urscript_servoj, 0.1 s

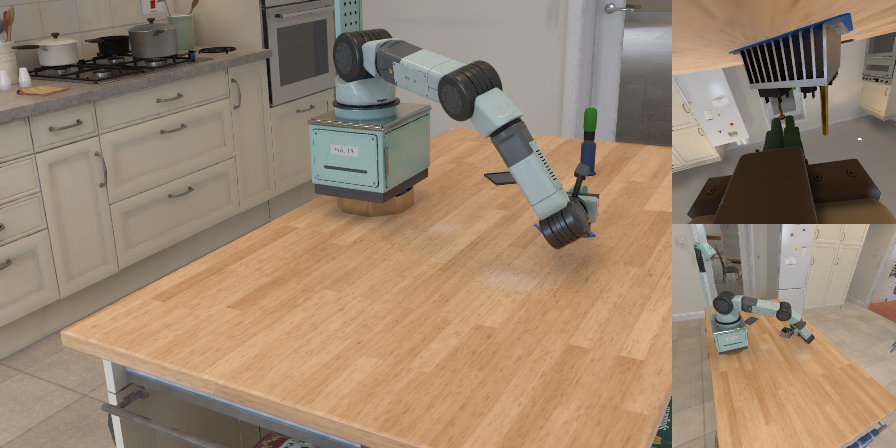R joints 26 90 14 56 53 98 35, 516 -6 99, -15 99 -2, -99 -15 0, 6. Camera 955 -1665 642, -51 79 -34, 85 53 -4
servoj([0.4593, 1.5741, 0.2392, 0.9705, 0.9309, 1.7189, 0.6166])
rq_move(237)

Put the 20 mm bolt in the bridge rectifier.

servoj([0.4568, 1.5951, 0.2386, 0.9457, 0.9295, 1.7230, 0.6193])
rq_move(255)
